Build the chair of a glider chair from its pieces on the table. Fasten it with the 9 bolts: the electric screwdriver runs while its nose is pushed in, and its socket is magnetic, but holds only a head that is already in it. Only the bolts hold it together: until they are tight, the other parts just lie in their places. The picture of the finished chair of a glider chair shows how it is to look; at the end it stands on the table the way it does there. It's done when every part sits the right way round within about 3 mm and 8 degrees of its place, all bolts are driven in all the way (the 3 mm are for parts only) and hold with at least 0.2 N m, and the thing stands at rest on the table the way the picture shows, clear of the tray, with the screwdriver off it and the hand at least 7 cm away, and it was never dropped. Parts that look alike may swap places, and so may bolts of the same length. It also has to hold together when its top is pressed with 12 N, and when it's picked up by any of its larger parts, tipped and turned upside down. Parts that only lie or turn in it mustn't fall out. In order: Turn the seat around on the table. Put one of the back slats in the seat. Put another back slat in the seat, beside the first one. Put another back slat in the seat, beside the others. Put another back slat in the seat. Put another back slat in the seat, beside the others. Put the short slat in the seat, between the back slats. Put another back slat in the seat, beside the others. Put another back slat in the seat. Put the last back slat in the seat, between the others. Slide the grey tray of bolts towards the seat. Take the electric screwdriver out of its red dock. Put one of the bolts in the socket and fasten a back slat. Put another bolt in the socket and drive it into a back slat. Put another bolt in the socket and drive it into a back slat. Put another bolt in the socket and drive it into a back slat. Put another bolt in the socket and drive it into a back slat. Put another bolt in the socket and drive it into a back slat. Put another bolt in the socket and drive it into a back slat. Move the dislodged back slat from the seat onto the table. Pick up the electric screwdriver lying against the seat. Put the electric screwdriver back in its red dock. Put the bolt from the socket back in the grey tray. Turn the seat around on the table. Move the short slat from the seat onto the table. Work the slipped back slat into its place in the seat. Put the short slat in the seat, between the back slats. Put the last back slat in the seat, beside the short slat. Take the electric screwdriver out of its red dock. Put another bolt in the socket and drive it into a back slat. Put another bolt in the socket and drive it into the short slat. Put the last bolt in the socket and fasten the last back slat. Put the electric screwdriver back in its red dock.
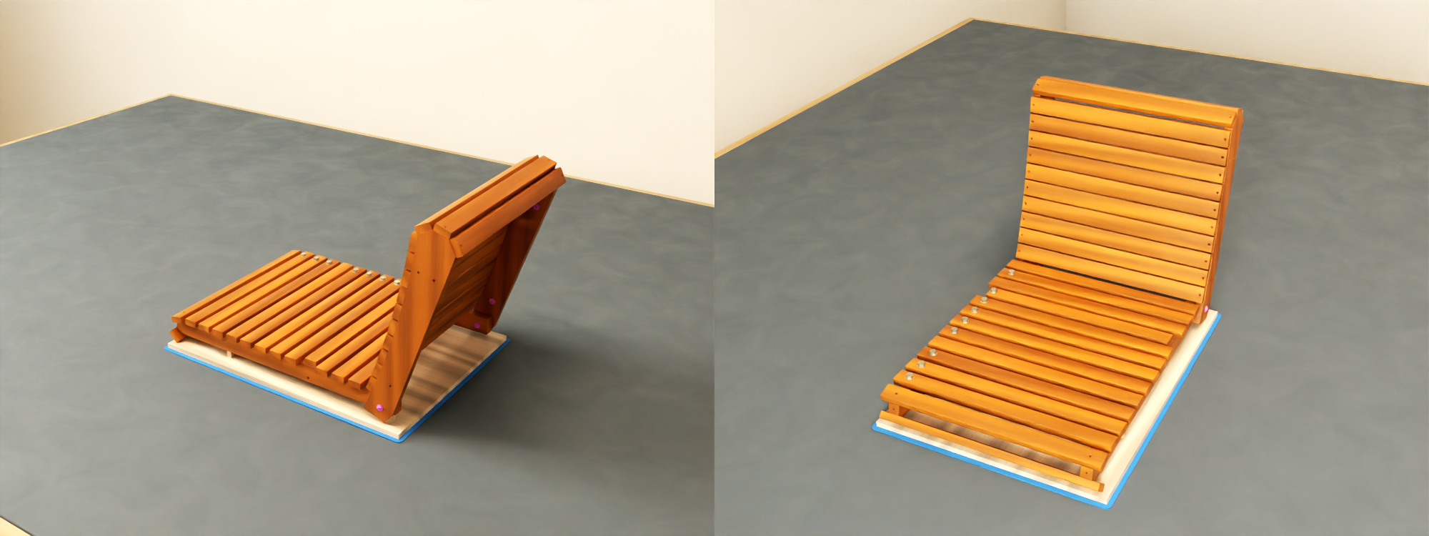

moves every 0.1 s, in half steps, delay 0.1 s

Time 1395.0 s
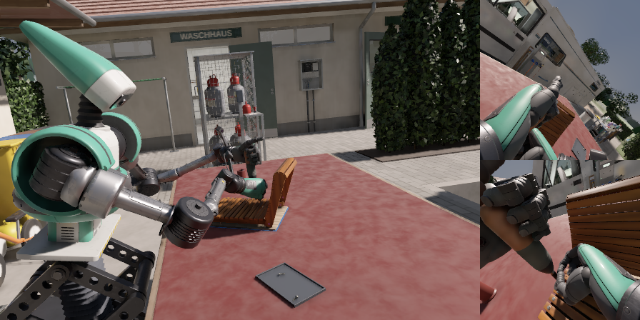C513 R510602551505557582600500494000t517541605i520549607m506544567r490542559l479541554e465578430 L509564537513506401402515488000t555401578i524464563m505464571r489466572l472459575e398591575

Ri500496498
Ri501497498 Li498499497
Ri501496498
R499502502i500498499
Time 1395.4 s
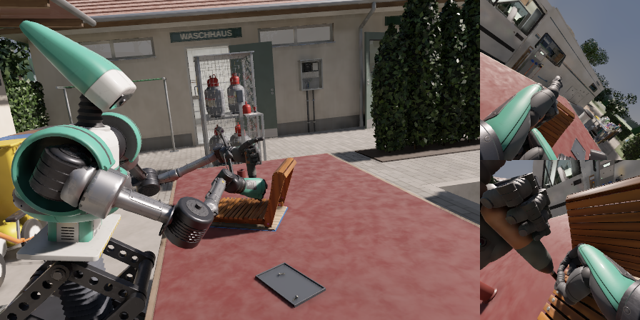C513 R510602551505557582600500494000t517542605i520549607m506544567r490542559l479541554e465578430 L509564537513506401402515488000t555401578i524464562m505464570r489466571l472459574e398591575

Rt501503499i500497498r500500499
Rm500500499r500501499l500500499
Rt502504499i501496498m500501498r500501498 L500500500
Rm500501498r500501498l500500498 Lm500499494
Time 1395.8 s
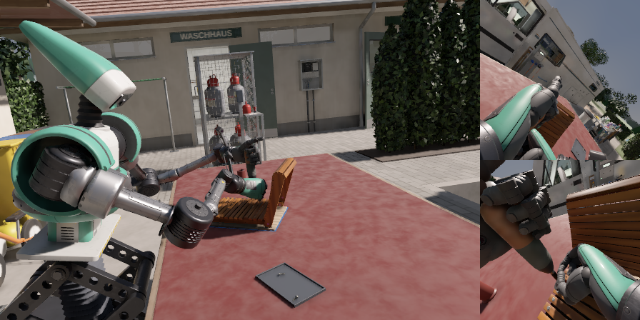C513 R510603551505557582600500494000t517542604i520549607m506544566r490542558l479541553e465578430 L509564537513506401402516488000t555400578i523463562m505464570r489466571l472459574e398591575

Ri501496498m500501498
R499498502i500495497
Rt501501500i500496498
Ri500497498m500499501r500500501l501500501 Li499499497
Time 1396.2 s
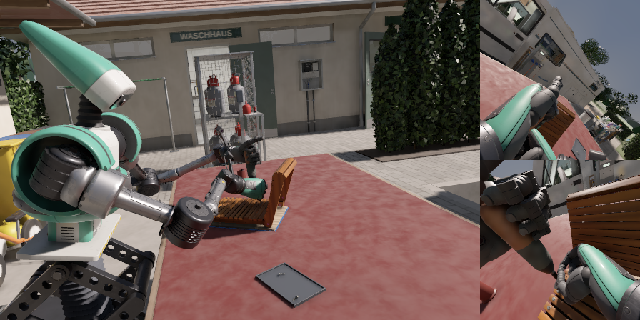C513 R510603551505557582600500494000t517543604i519549607m507545564r490543557l478541552e465578430 L509564537513506401402516488000t555401578i524463563m506464570r489466572l472459574e398591575

Rm500499502
Ri501496498
Ri500497499
Rt501503499
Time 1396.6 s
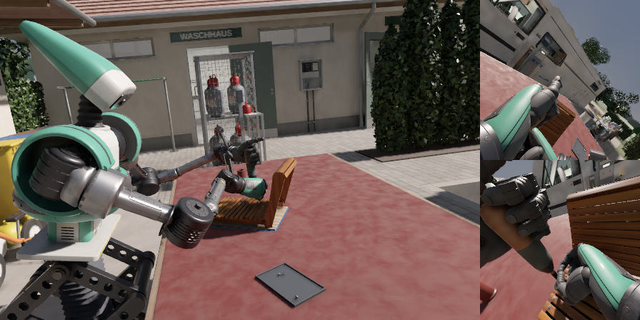C513 R510603551505557582600500494000t517541605i520550607m507544566r490542558l479541553e465578430 L508564537513506401402514488000t554400578i524463563m506464571r489466572l472459575e398590575

Rt501503499
Ri501496497r500499501l500500501
hold
Ri501496498m499500500
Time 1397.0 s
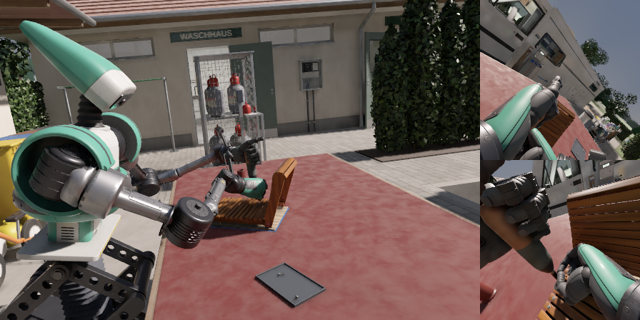C513 R510603551505557582600500494000t517542605i519550607m507544566r490542558l478541553e465578430 L509564537513505401402515488000t554400578i524463562m506464570r489466572l472459574e398591575

hold
Rt501502500m500500501
Ri500497498
Ri500496497
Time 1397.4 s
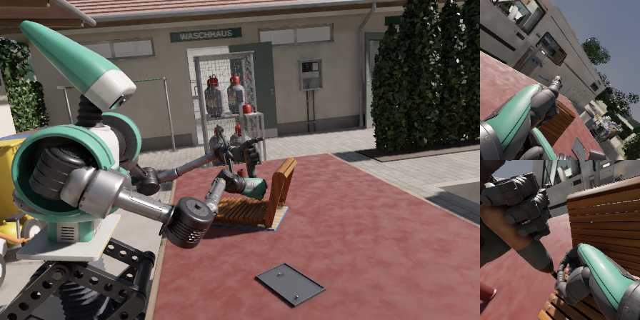C513 R510603551505557582600500494000t517542605i520550607m507544567r490541559l478541554e465578430 L509564537513507401402514488000t555401578i524463562m506464570r489466571l472459574e398590575

Ri500497498m500500499
Ri501496498m500500499
hold
Rm499499500
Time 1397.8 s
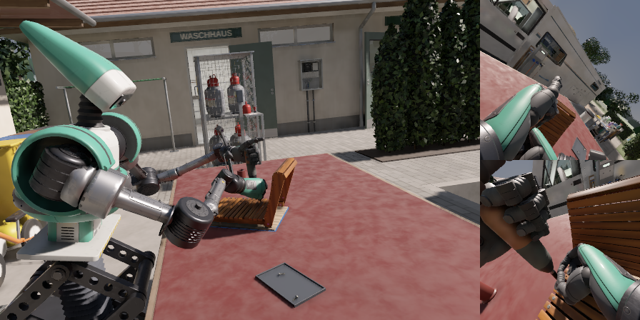C513 R510603551505557582600500494000t517542605i520549607m507545566r490541559l478541554e465578430 L509564537513507401402514488000t554400578i524463562m506464570r489466571l472460574e398590576

hold
hold
hold
hold
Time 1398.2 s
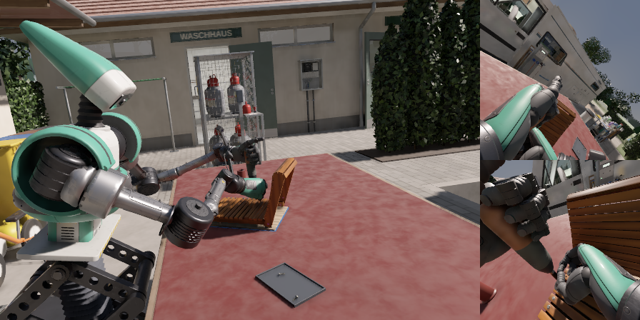C513 R510603551505557582600500494000t517542605i520549607m506544566r490541559l478541554e465578430 L508564537513507401402514488000t555400578i523463561m506464568r489466570l472460573e398590576

hold
Ri500498498
Ri500496498
Ri500497498
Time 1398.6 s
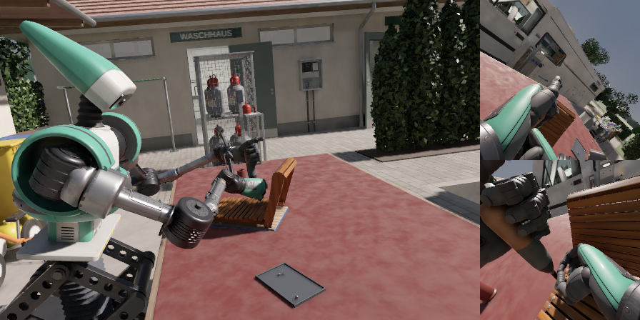C513 R510603551505557582600500494000t516542605i520550607m506544567r490541559l478541554e465578430 L509564537513506401402514488000t555401578i524463562m506464570r489466571l472459574e398591575

hold
Rt502503499
hold
L499500497
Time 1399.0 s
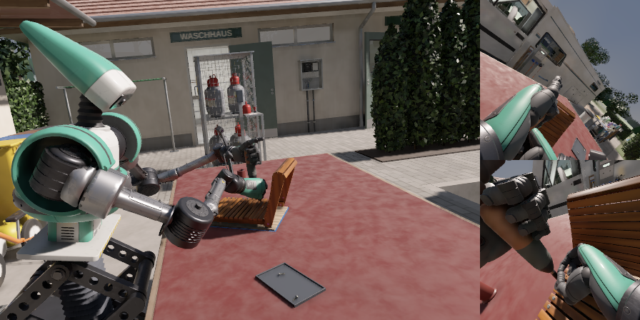C513 R510603551505557582600500494000t517542605i519550607m506544566r490541559l478541554e465578430 L509564537513506401402514488000t555400578i524463563m506464570r489466572l472459575e398591575

Ri501496498
Ri501497499
hold
hold
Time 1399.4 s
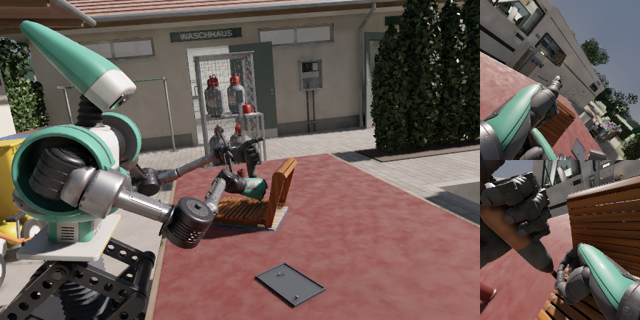C513 R510603551505557582600500494000t517542605i520550607m506544567r490541559l478541554e465578430 L509564537513506401402515488000t554400578i524463563m506464571r489466573l472459575e398591575

Ri500496498
Rm500500501
Ri500495497
Ri500497498
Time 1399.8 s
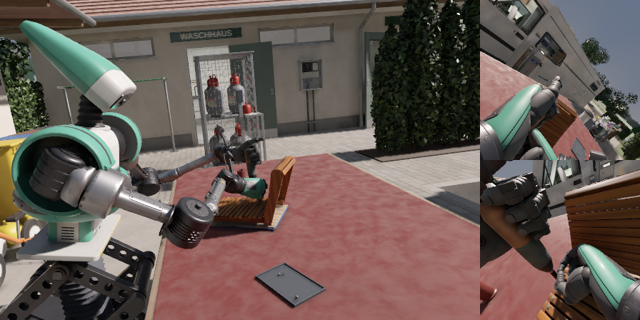C513 R510603551505557582600500494000t517542605i520550607m506544567r490541559l478541554e465578430 L509564537512506401402514489000t555401578i524463562m506464570r489466571l472459574e398590575

Ri501495497m500500499
Ri501497499
Ri501496498
Ri501498499
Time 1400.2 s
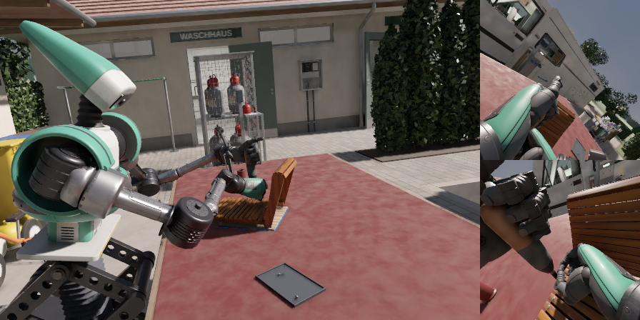C513 R510603551505557582600500494000t517542605i520550607m506544567r490541559l478541554e465578430 L509564537513506401402515488000t555400578i524463562m506464569r489466571l472460574e398591575

hold
Ri500496498m500500501
Li499499498
Ri500497499
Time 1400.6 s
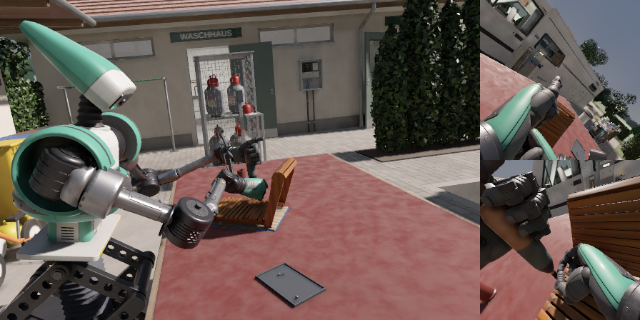C513 R510603551505557582600500494000t517542605i520550607m506544567r490541559l478541554e465578430 L508564537513505401402516488000t555401578i524463563m506464570r489466572l472459574e398591574

hold
Ri501496498
Ri500495498
Ri500496498l501499500
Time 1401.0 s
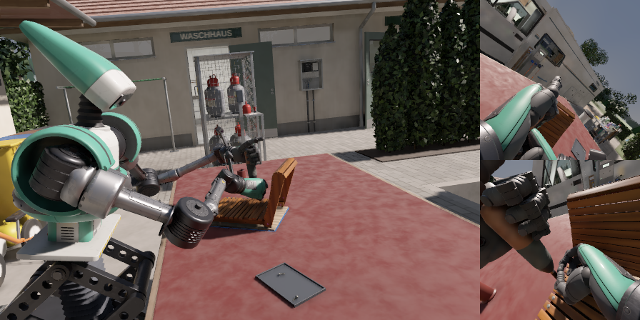C513 R510603551505557582600500494000t517542605i521550607m506544567r490541559l478541554e465578430 L509564537513506401402515488000t554400578i524463562m506464570r489466571l472460574e398591574

hold
Ri501496498
hold
hold
